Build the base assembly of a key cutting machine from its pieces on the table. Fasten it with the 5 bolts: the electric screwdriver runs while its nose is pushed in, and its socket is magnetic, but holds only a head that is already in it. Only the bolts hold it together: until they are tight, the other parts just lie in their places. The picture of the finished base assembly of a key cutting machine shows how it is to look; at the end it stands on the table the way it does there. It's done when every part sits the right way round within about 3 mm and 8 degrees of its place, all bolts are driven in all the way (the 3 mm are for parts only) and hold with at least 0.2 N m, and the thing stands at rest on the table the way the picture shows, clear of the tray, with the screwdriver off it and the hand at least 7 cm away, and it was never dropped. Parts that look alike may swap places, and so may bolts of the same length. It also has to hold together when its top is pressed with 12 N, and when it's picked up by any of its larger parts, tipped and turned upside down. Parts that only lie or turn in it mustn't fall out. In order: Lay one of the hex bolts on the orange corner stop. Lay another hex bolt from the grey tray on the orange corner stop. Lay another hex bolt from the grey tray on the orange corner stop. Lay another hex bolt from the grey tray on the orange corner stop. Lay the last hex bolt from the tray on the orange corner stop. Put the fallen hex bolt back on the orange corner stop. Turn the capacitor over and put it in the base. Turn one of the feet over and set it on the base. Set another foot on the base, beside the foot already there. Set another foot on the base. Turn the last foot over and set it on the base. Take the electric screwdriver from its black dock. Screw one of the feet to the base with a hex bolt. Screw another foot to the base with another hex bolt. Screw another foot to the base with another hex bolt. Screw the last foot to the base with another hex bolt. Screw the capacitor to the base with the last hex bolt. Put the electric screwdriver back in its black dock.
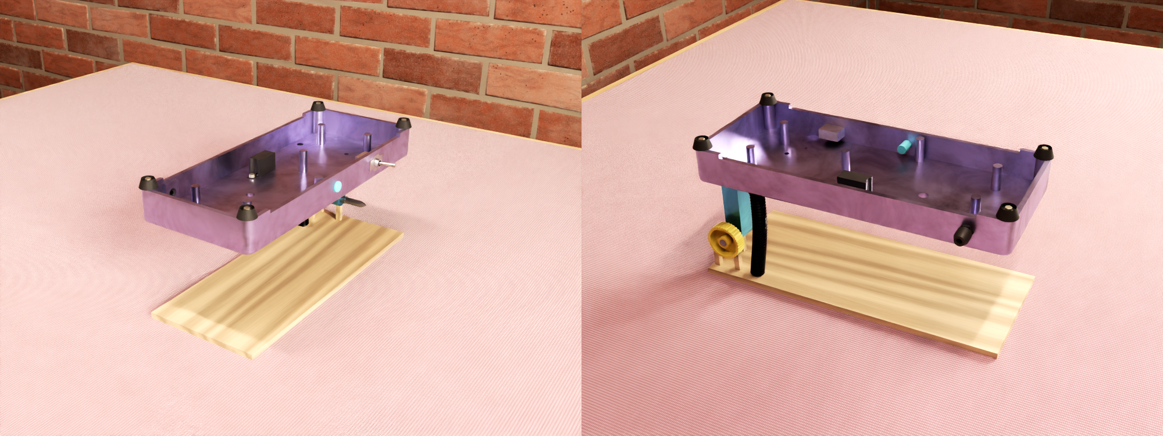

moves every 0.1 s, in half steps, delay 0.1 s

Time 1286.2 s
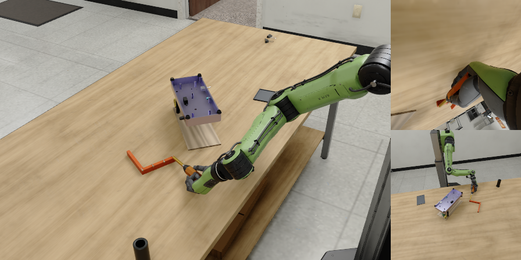C535 R490722500452525584456576452019t514529624i523561625m506565624r490543556e566675525

hold
Rt503528489
hold
hold
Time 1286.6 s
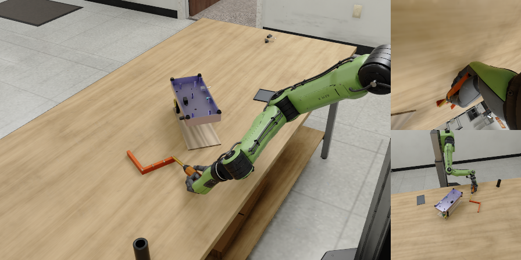C535 R490722500452525584456576452019t515529624i523561625m506565624r490543556e566675525

hold
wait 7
R500500500497500501500
R499500504494500504500
R499500504494500504500
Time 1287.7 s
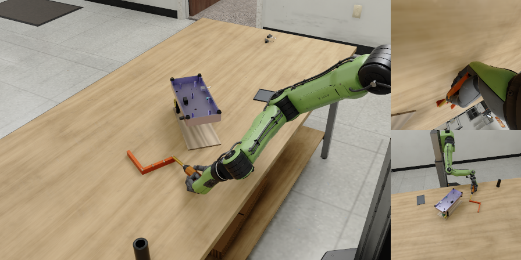C535 R490722500452525584455575451019t515529624i523561625m506565624r490543556e566675525

R497502503
hold
R496504505
R496502505i498486495
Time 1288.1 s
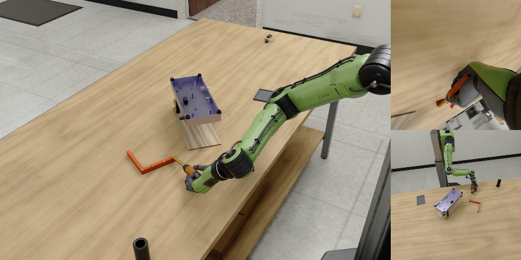C535 R490722500451526583454573450019t515529624i523561625m506565624r490543556e566674526

R497500503498500499500
R497500501
R499500502498500499500t502528490
R499498502
R499498502500500500500
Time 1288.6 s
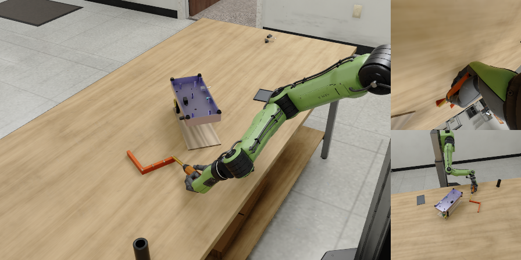C535 R490721500451526583453573450019t515529624i523561625m507565624r490543556e566673526

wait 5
Rm499484493
hold
Rt503528490
hold
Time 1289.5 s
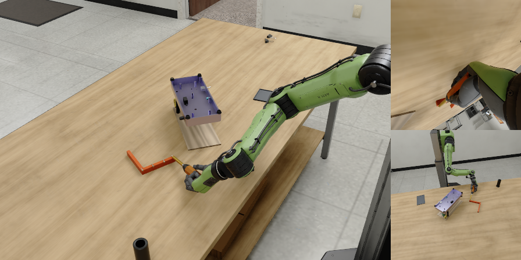C535 R490721500451526583453573450019t515529624i523561625m506565624r490543556e566673526

hold
Ri498486494
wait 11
Rt502527490
hold
hold
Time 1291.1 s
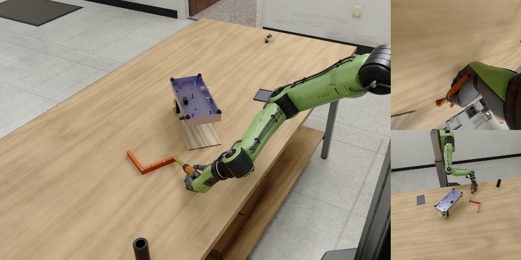C535 R490721500451526583453573450019t515529624i524561625m506565624r490543556e566673526

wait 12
R497498501
R497496501499500502500
R499494502
R499490502499500502500
R501488498499500504500
R504488495
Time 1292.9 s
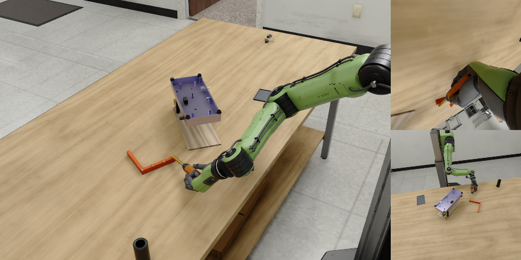C535 R490720501451526583452572450019t515529624i524561625m506565624r490543556e565672527

R504490495
R504490495499500502500
R505490491500500500500
R509492488501500498500
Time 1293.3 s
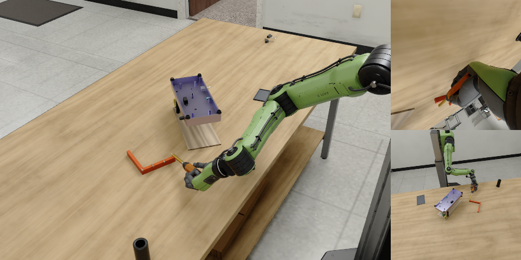C535 R490718500451526583451571449019t515529624i524561625m506565624r490543556e565671528

R511494487501500496500
R511494487501500496500
R509494486501498496500
R509494488501498496500t501528490
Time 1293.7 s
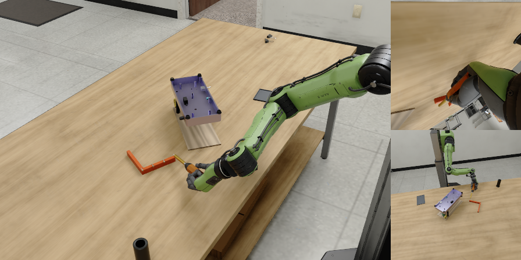C535 R492717497451526583452572450019t515529624i524561625m506565624r490543556e565673526

R505494491
R503496497
hold
hold
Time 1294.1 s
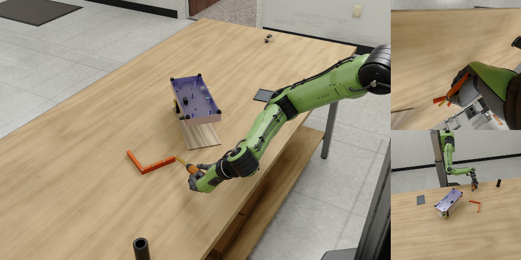C535 R493716495451526583454573450019t515529624i524561625m506566624r490543556e565674525

hold
Ri497486495
hold
hold
hold
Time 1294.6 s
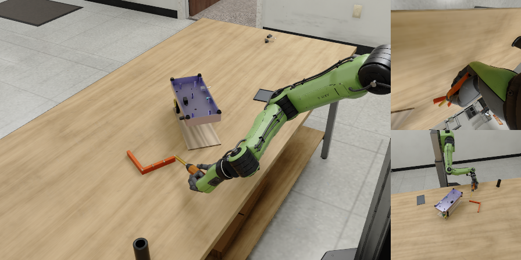C535 R493716495451526583454573450019t515529624i523562625m506566624r490543556e565674525

hold
hold
hold
hold
Rt501527489
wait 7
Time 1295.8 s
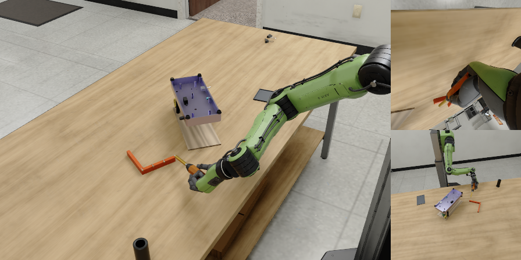C535 R493716495451526583454573450019t515529624i523562625m506566624r490543556e565674525

hold
hold
hold
hold
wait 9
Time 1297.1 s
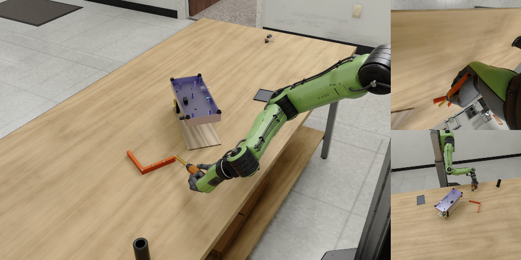C535 R493716495451526583454573450019t515529624i523562625m506566624r490543556e565674525

hold
hold
Rt501527490
hold
hold
hold
Ri498486495
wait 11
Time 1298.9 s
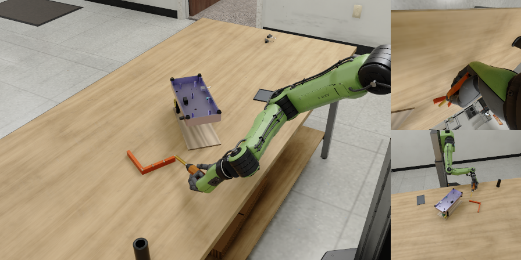C535 R493716495451526583454573450019t515529624i523562625m506566624r490543556e565674525

hold
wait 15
Rt500527490
hold
hold
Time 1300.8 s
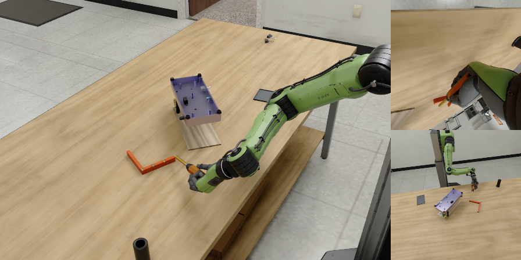C535 R493716495451526583454573450019t515529624i523562625m506566624r490543556e565674525

Rt501527490
hold
Rt502527490
hold
hold
